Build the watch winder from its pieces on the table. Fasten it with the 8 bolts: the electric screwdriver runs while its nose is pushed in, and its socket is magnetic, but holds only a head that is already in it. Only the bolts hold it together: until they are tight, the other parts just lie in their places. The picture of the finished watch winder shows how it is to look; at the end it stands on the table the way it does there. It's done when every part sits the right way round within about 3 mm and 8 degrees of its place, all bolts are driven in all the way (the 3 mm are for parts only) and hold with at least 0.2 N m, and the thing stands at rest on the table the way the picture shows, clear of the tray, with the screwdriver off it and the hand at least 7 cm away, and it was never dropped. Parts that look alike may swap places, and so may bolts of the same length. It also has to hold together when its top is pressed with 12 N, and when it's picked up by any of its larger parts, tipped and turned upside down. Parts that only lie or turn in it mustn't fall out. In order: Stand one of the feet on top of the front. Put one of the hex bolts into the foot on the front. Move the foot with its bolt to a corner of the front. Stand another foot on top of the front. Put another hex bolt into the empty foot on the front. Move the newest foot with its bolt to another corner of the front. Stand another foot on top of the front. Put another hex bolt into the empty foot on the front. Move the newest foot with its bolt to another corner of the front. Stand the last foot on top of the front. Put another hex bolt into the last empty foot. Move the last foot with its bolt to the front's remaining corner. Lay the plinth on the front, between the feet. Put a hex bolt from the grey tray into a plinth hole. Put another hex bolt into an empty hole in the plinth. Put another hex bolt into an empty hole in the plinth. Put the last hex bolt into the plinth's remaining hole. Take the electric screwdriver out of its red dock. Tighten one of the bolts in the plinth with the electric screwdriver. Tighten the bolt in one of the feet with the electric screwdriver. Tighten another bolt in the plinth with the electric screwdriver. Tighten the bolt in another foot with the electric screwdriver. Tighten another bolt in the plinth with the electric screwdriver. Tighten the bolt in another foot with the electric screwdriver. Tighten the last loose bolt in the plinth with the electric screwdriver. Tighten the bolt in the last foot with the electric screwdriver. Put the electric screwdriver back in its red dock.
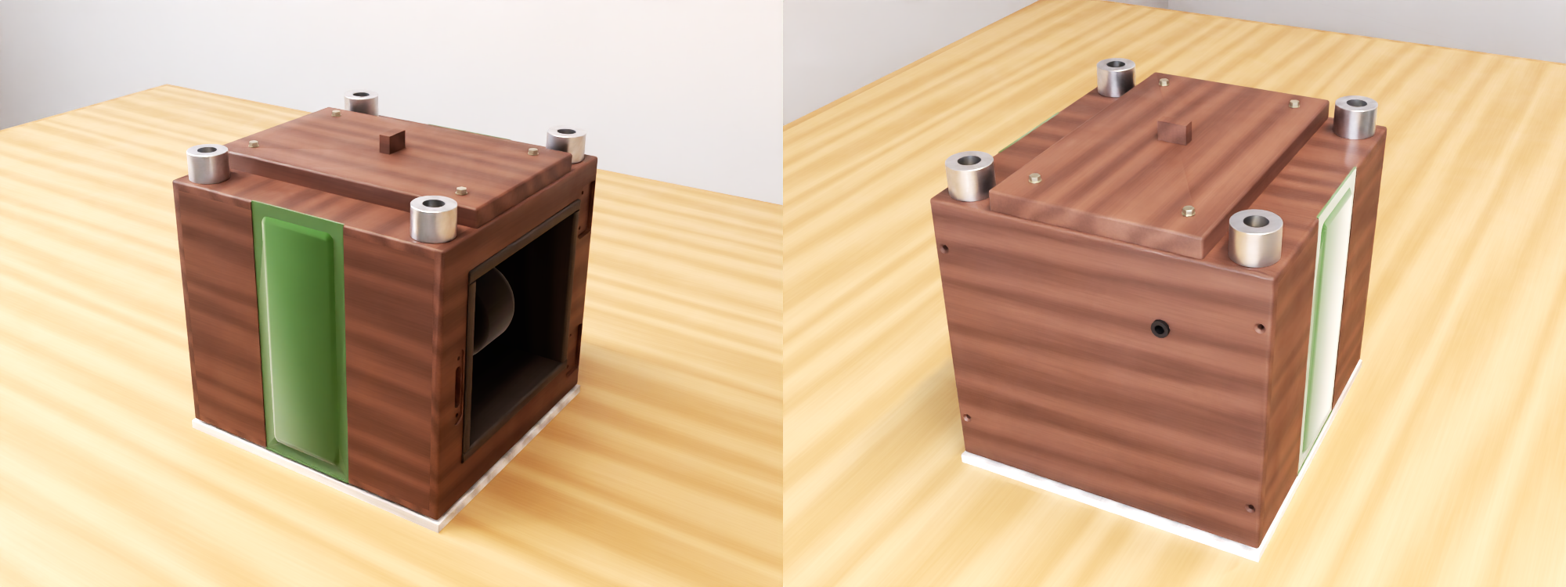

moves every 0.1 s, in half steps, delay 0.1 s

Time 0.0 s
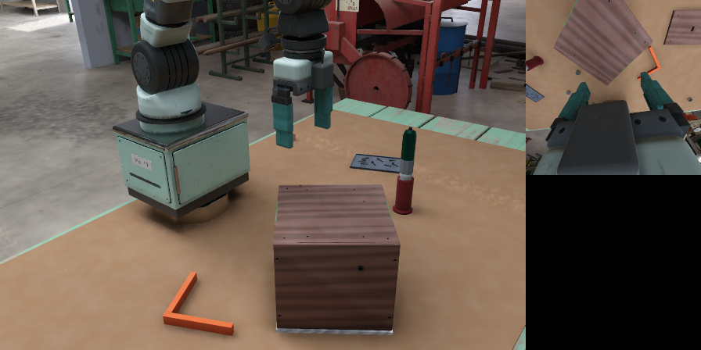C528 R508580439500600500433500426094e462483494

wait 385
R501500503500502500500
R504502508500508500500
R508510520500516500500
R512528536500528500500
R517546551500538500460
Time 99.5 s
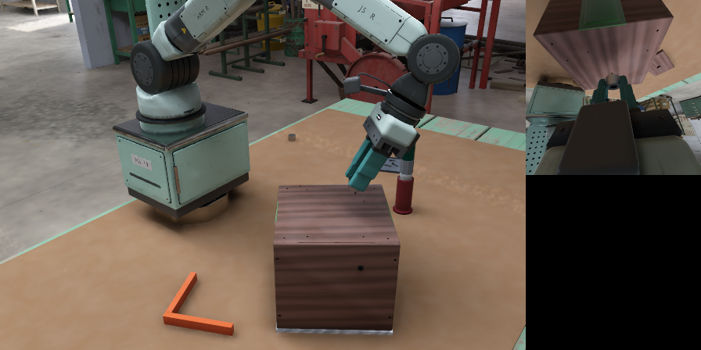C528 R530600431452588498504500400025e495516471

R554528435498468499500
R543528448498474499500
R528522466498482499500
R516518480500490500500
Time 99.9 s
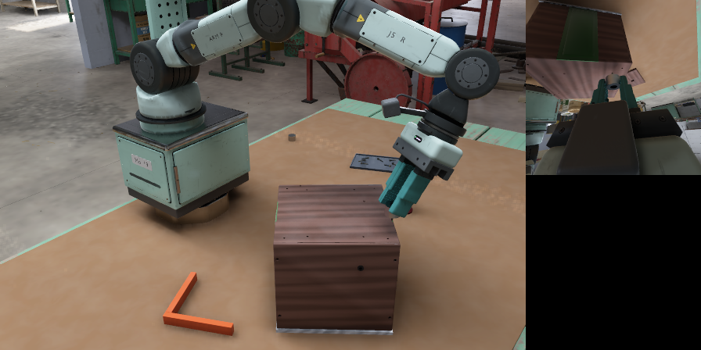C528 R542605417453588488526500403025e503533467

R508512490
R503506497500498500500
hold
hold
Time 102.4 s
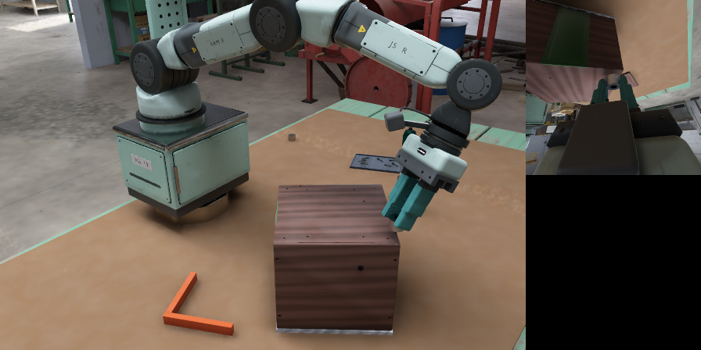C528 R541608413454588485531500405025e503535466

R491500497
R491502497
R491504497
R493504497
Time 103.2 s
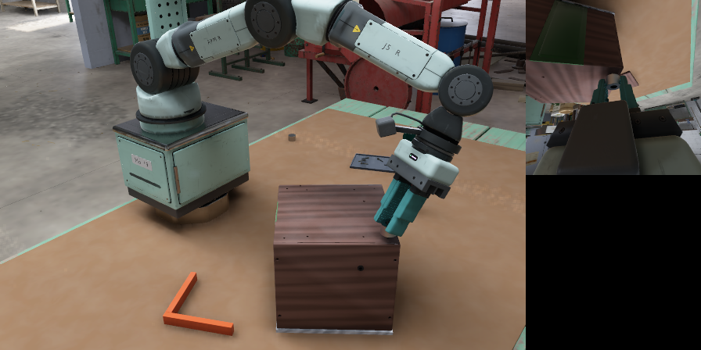C528 R538610412454588485531500405025e501533465

R500512500
R500512500
R500510500
R500510500
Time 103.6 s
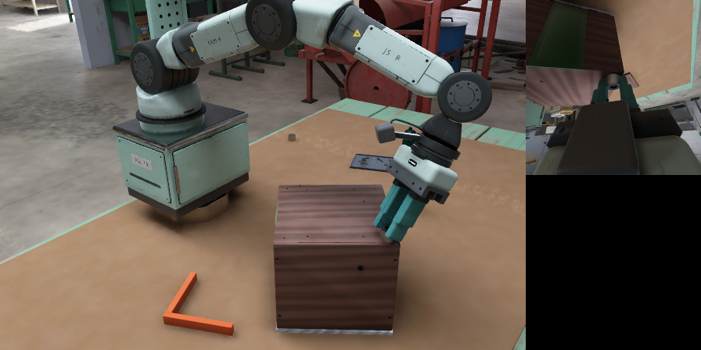C528 R538612412454588485531500405025e502534465

R500500500
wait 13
R500500500500500500514
R500500500500500500509
hold
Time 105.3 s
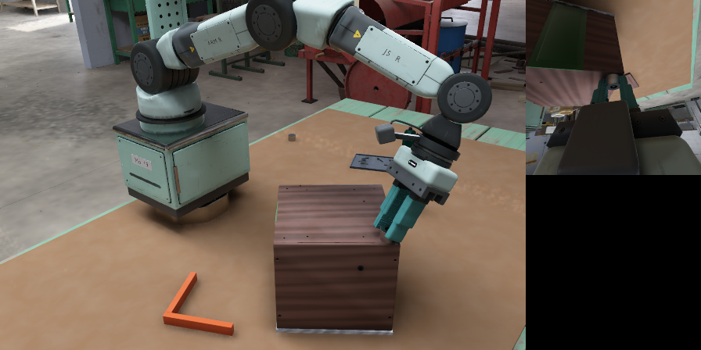C528 R538612412454588485531500405025e502535465

hold
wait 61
R500498500
R500482500
R499462502
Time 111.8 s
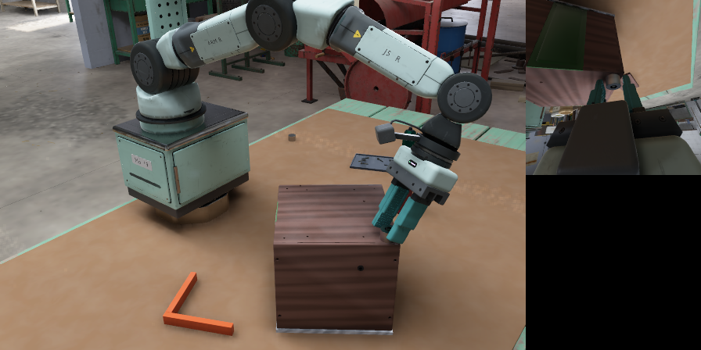C528 R538612412454588485531500405034e502535465

R500454513500496496500
R498462527502492490504
R495474558506486483500
R492486589511480476500
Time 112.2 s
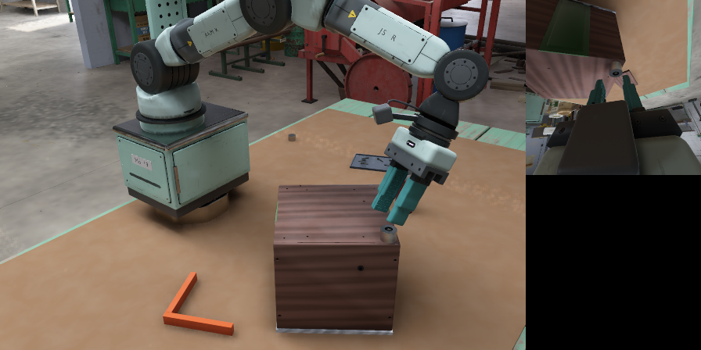C528 R538604414457589484534499406034e499526467

R490496607512476473500
R489502609515474471500
R487508610517474472500
R486514612519474473500
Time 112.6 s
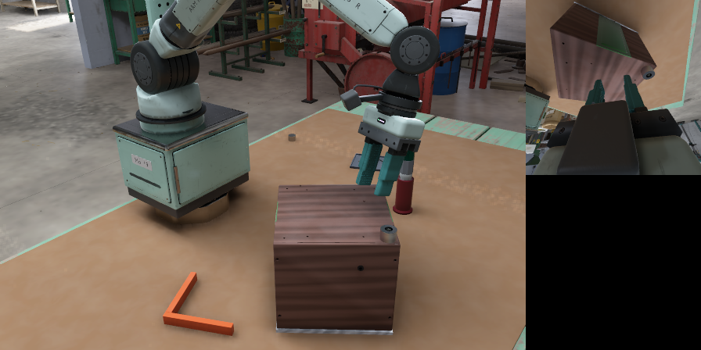C528 R536603435477596486549499413038e486505474

R484518611521474473500
R485520614522474474500
R485522614522474476500
R489524611524474477500
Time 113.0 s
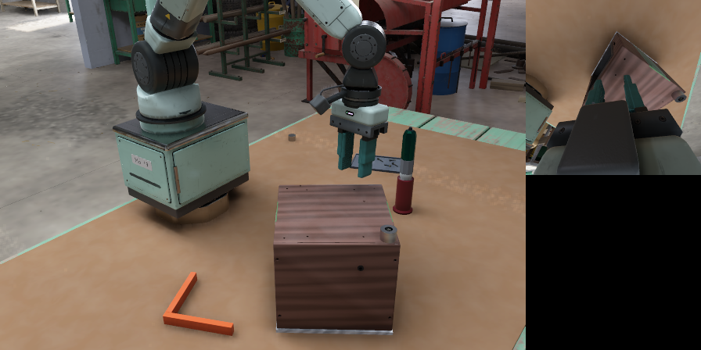C528 R533607459498600498565499424038e475495479

R490528612525474477500
R490532614527474478500
R490536612527474480500
R491538610529474481500
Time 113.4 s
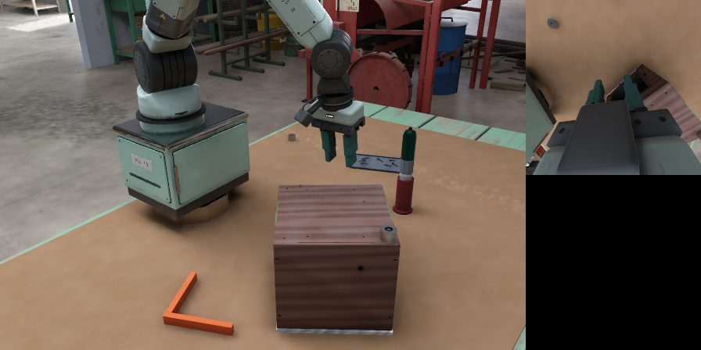C528 R530612482513598516578500437038e469493477

R489540609528472483500
R489540605527474484500
R489544603529474485500
R488548602530476488500
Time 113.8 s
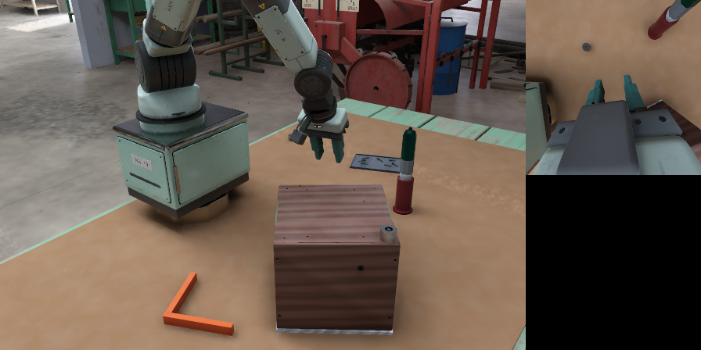C528 R528621505520591537588499453038e470502466

R488552596529478490500
R488558589527478491500
R490562579522480491500
R489564570520482492500
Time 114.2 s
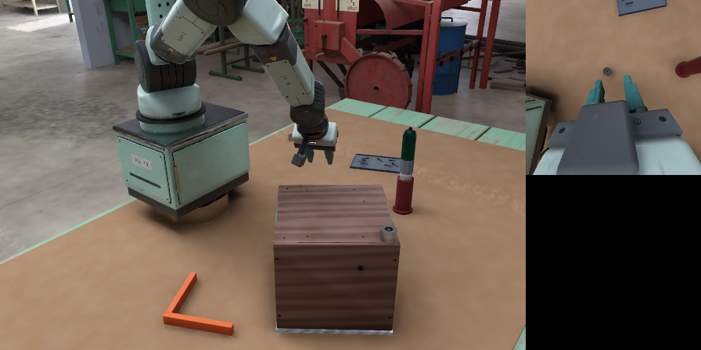C528 R525632526519579558595500469038e478523452

R490560550514488497500
R493556530509494499500
R499542515504496500500
R500528504
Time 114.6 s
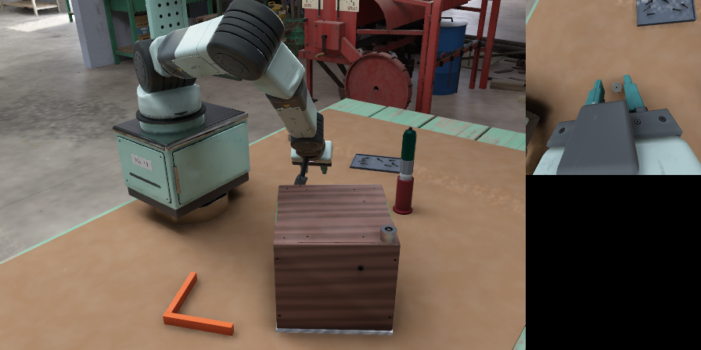C528 R524644537515572568598500478038e486543448

R500514500
hold
hold
hold
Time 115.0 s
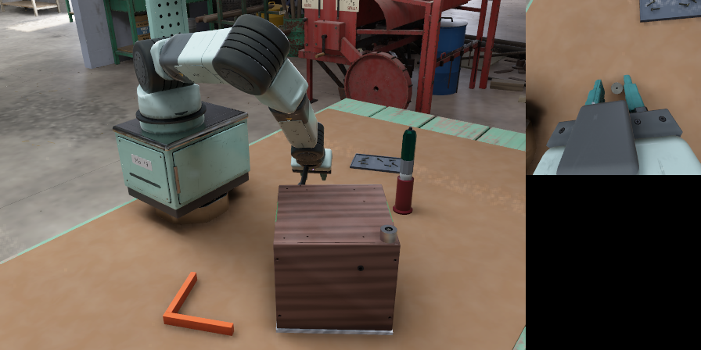C528 R523648538515571569598500479038e488548448

hold
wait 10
R503504499
R503512499
R501524498
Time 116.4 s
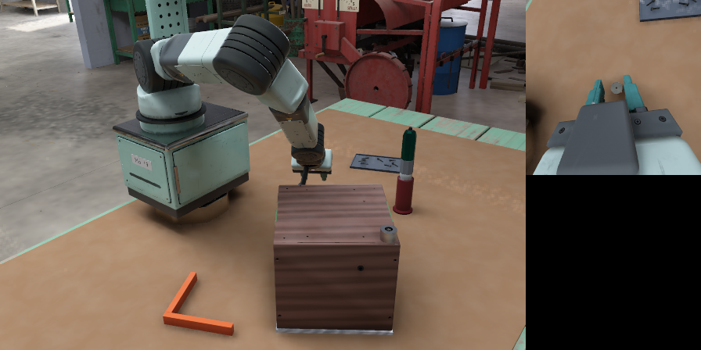C528 R524649537515571569598500479038e488548448

R499534497
R501536498
R500534500
R500526500
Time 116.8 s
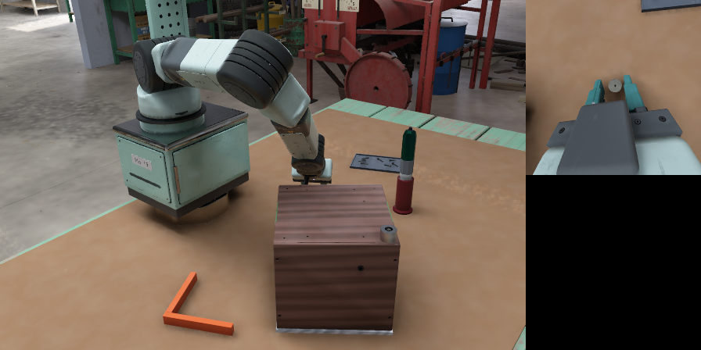C528 R524656537515571569598500479038e489553447

R500514500
R503506499
hold
hold
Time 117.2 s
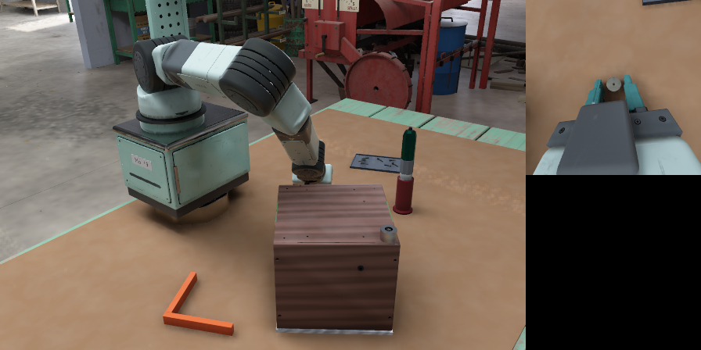C528 R524658537515571569598500479038e490557447

R500500500500500500462
hold
hold
hold
hold
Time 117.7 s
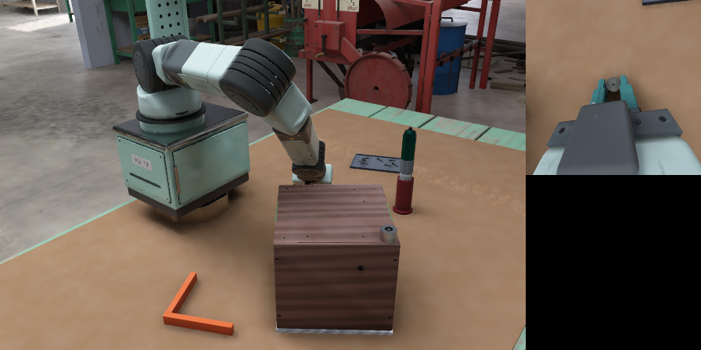C528 R524658537515571569598500479025e490557447

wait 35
R500498500
R499490497
R500476494498500499500
R501460475489502502500
R500446455479504505500
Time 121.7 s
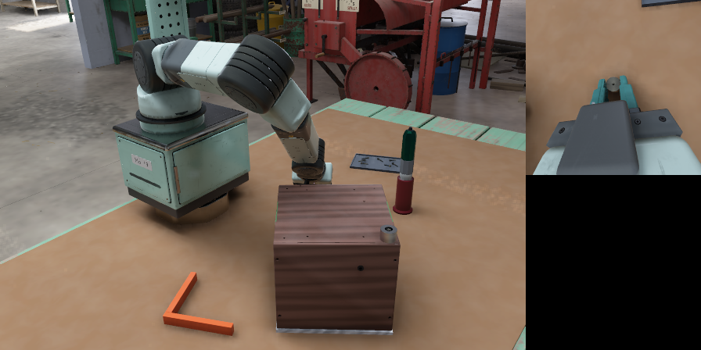C528 R524656536515571568598500479025e489554447

R501436434467506507500
R501432422462506509500
R500430413457506512500
R499430410456506514500
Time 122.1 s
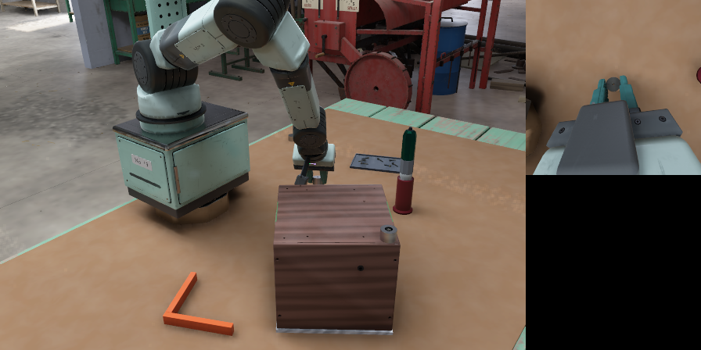C528 R524644524514585552597499475025e489526458

R499434410456508514500
R501436404456508514500
R498436401454508515500
R495436400451508516500
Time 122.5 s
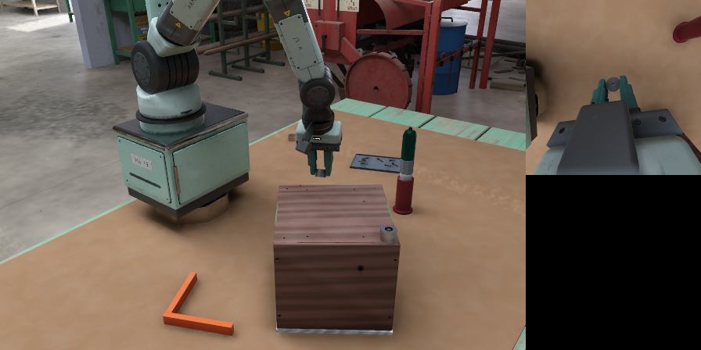C528 R524629505507597522595500470025e484500479

R495438400453508517500
R496438396453508519500
R492440395450508520500
R489442391447508521500
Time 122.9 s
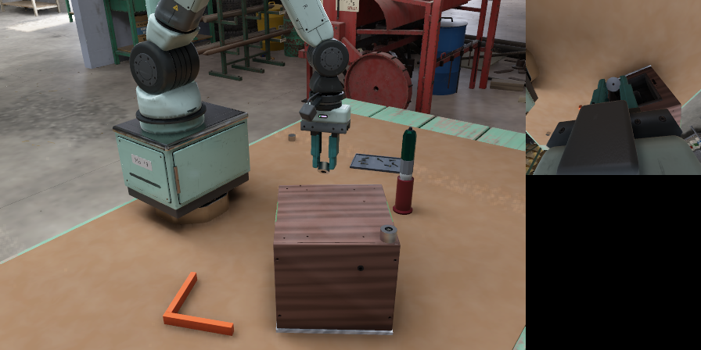C528 R523616484496599489594500465025e481490496

R487448391449508524500
R487456391449510524500
R488474395449508522500
R490496407456506522500
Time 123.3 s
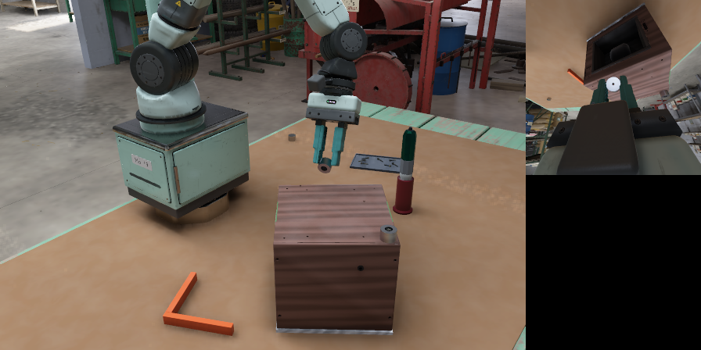C528 R520605462480588456591500458025e484490504

R494518431468504516500
R495534457479504509500
R496534482490502505500
R500524494
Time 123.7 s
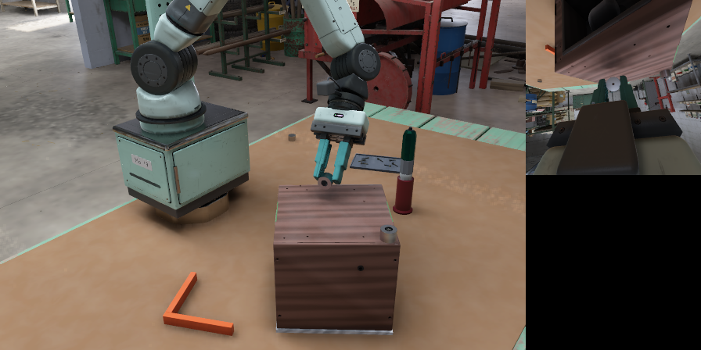C528 R519607447469572438589500455025e495498504

R503512499
hold
hold
hold
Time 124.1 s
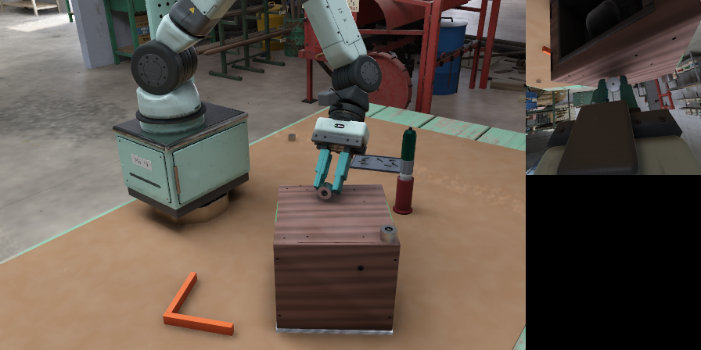C528 R519610446468571437589500455025e498500503

hold
R500502500
R500506500
R500508500
R500508500
R500508500
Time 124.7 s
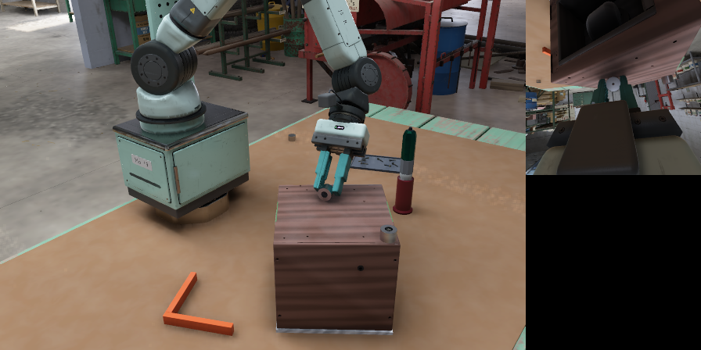C528 R519611446468571437589500455025e499501503

R500508500
R500500500
hold
hold
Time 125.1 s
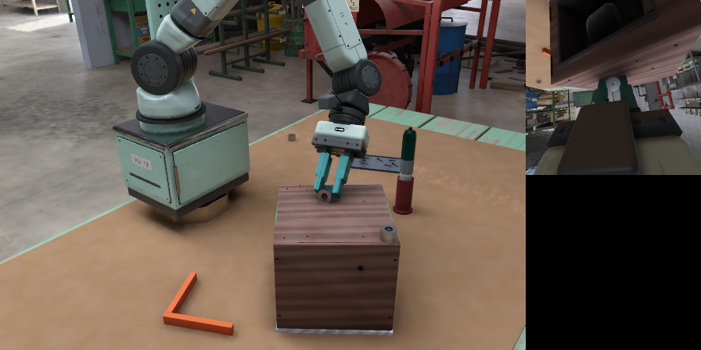C528 R519612446468571437589500455025e499501503

hold
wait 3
R500500500500500500514
R500500500500500500508
hold
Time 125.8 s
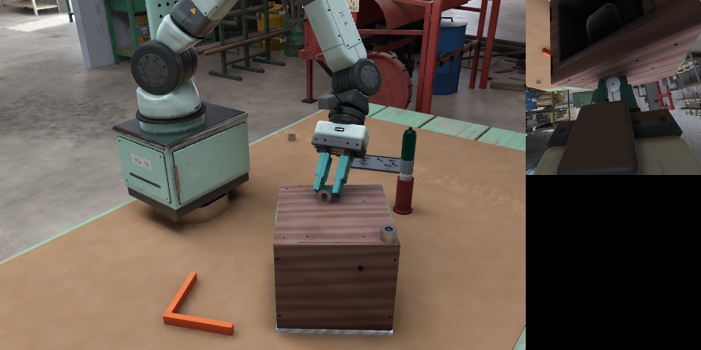C528 R519612446468571437589500455028e499501503

hold
hold
R500500500503500499500
R500500500508500495500
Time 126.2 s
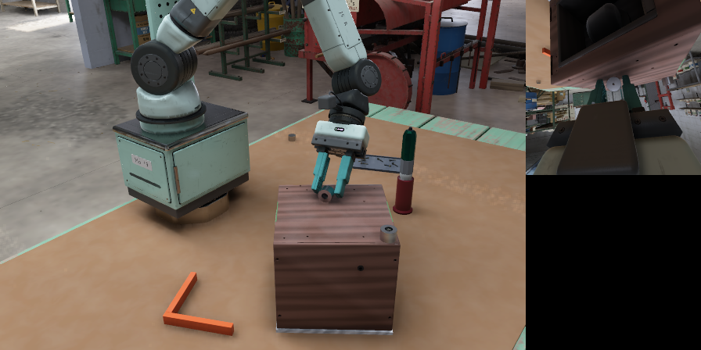C528 R519612446468571437589500455033e499501503

R498500499521500491500
R499498497533500485500
R499498497542500479500
R499498497545500476500
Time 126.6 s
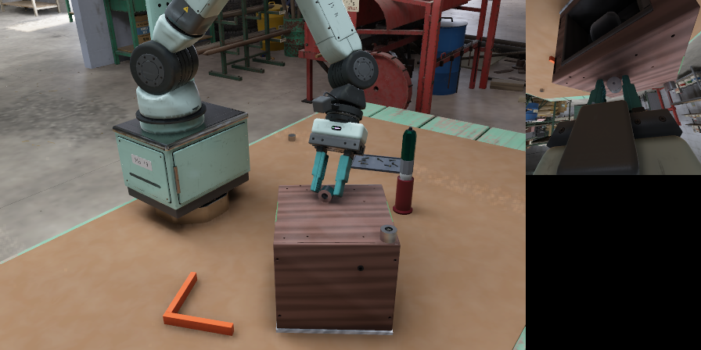C528 R519612446475583451589500454033e493497498

R499500497548500475500
R499500497548500475500
R499500497548500475500
R501500498548500475500
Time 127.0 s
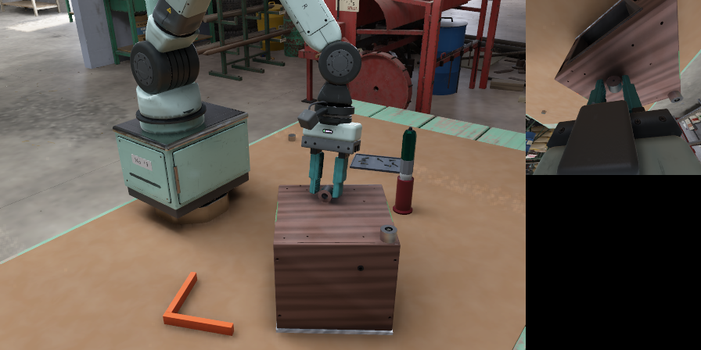C528 R518612445491598482589500455033e478493485

R499500497548500475500
R498500499548500475500
R498502499550500476500
R500502500550500476500
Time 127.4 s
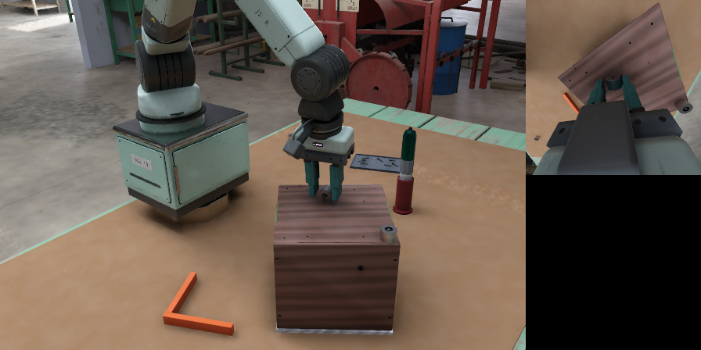C528 R518612445508598516589500455033e464497468

R498502499548500475500
R498500499548500475500
R498500499545500476500
R500500500537500480500
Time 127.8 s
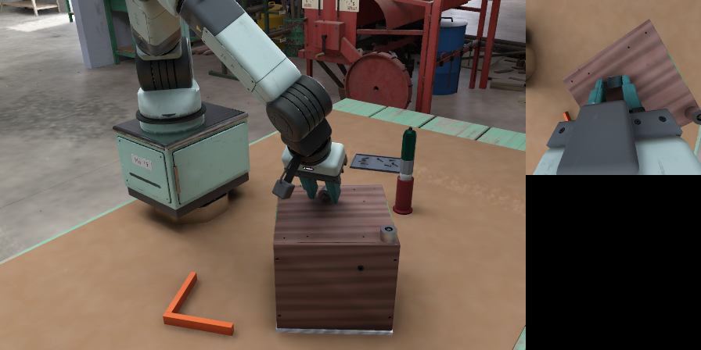C528 R518612445524584548589500455033e450509452

R501502498529500485500
R500502500519500490467
R499502502510500495500
R499500502
